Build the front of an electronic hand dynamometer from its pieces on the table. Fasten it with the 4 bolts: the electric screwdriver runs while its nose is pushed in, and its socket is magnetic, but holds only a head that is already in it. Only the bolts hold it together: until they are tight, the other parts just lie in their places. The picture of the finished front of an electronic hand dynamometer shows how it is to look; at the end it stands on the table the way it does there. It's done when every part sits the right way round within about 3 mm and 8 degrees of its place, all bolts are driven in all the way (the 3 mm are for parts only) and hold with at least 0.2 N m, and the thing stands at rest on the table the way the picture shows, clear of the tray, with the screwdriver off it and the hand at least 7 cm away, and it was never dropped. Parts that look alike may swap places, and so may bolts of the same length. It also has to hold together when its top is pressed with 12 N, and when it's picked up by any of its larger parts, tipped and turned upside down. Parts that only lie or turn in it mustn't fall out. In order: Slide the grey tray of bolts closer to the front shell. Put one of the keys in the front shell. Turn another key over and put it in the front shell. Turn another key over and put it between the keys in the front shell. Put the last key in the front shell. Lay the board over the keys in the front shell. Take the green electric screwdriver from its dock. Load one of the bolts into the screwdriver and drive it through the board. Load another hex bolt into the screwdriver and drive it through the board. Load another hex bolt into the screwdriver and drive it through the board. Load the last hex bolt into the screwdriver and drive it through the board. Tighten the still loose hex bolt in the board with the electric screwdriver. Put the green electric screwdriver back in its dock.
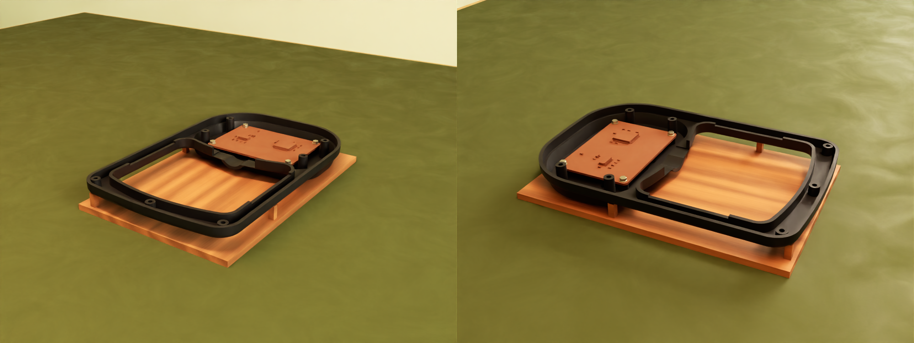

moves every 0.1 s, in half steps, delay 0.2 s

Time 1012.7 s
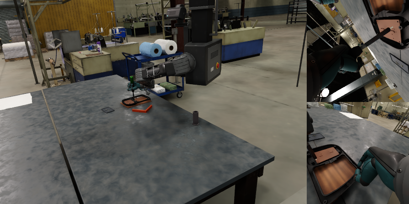C521 R465678778484594470412500547002t518535606i518560608m507543574r490540566e584636767 L431655732408505462538497407000t535436603i520462568m505463567r491466561e476607649

hold
Li502491489
Lm500490492
hold
hold
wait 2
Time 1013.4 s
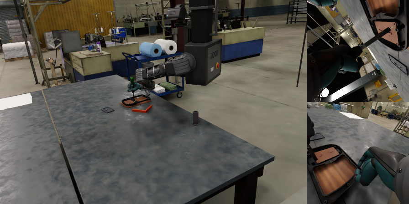C521 R465679778484594470412500547002t518535606i518560608m507543574r490540566e584636767 L431656732407506463537497407000t535436603i520462568m506463568r491466562e476608649

Li501491490
hold
hold
Lm500491491
Li500491489
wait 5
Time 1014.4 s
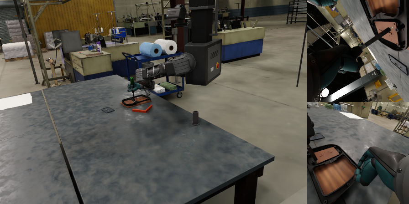C521 R465679778484594470412500547002t518535606i518560608m507543574r490540566e584636767 L431656732407506463537497407000t535436603i520462568m506463567r491466562e476608649

hold
Li501491489
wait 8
Lr500493492
hold
hold
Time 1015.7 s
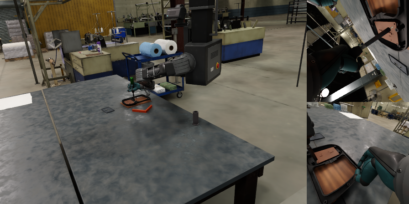C521 R465679778484594470412500547002t518535606i518560608m507543574r490540566e584636767 L431656732407506463537497407000t535436603i520462568m506463567r491466562e476608649

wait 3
Li502491489m499491491
hold
hold
Lr499492493
hold
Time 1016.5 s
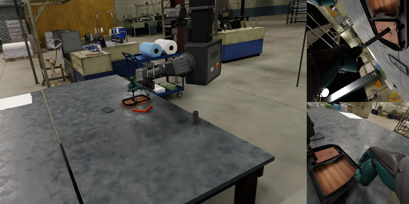C521 R465679778484594470412500547002t518535606i518560608m507543574r490540566e584636767 L431656732407506463537497407000t535436603i520463568m505463567r491466561e476608649

Li501491489
hold
hold
Lm500490492
hold
hold
Li500491489
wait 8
Li501491490m500491491
hold
hold
hold
hold
hold
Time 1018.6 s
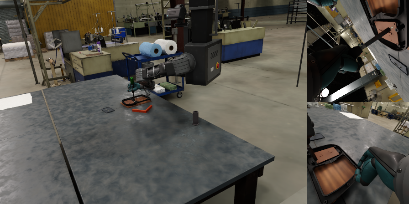C521 R465679778484594470412500547002t518535606i518560608m507543574r490540566e584636767 L431656732407506463537497407000t535436603i520462568m505463567r491466562e476608649

hold
hold
hold
Li502491489
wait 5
Li501491489
hold
hold
hold
hold
Li500491489
hold
hold
hold
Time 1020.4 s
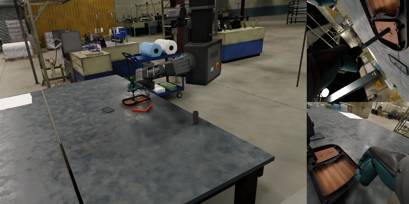C521 R465679778484594470412500547002t518535606i518560608m507543574r490540566e584636767 L431656732407506463537497407000t535436603i520462568m505463567r491466562e476608649

hold
hold
hold
hold
hold
Li501491489
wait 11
Li502491490
hold
hold
hold
hold
Li501491489
hold
hold
hold
hold
Lr499493492
Li500491489
hold
hold
Lm500490492
hold
hold
hold
hold
hold
Li501491490
Lr500492493
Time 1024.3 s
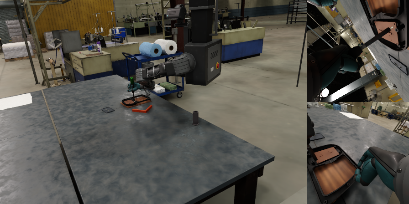C521 R465679778484594470412500547002t518535606i518560608m507543574r490540566e584636767 L431656732407506463537497407000t535436603i520462568m506463567r490466561e476608649

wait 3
Lm500491491
hold
hold
Lr499493493
hold
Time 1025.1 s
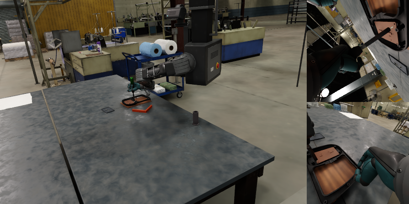C521 R465679778484594470412500547002t518535606i518560608m507543574r490540566e584636767 L431656732407506463537497407000t535436603i520462568m506463567r491466562e476608649

hold
Li502491489
hold
hold
Li501491489
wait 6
Lm499491491
Lr499493492
Li500491489
hold
hold
hold
hold
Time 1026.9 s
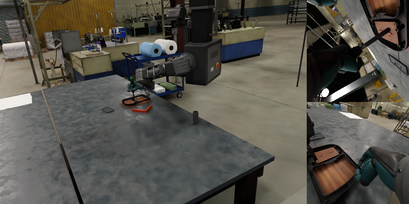C521 R465679778484594470412500547002t518535606i518560608m507543574r490540566e584636767 L431656732407506463537497407000t535436603i520463568m505463567r490466561e476608649

Li501491489
hold
hold
Lm500490492r500492493
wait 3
Lm500491491
hold
hold
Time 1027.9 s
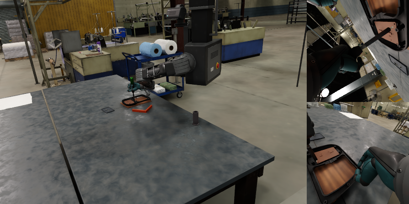C521 R465679778484594470412500547002t518535606i518560608m507543574r490540566e584636767 L431656732407506463537497407000t535436603i520462568m505463567r491466562e476608649

hold
hold
hold
hold
Li502491490
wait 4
Li501491489
hold
Lr499493493
hold
hold
hold
Li500491489
hold
hold
hold
